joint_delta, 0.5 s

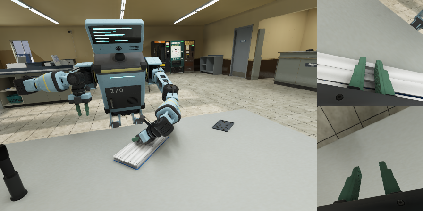R joints 114 65 -78 141 -86 96 -93, 341 -250 152, -1 0 -100, 18 98 0, 34. L joints 101 9 -85 38 -48 95 -109, 535 24 41, -60 -60 -53, -71 70 0, 17. Torso joints 365. Base. Camera 1278 -25 474, -92 23 -32, 25 97 -4

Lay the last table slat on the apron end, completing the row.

L503503501503501502503517 B500500500
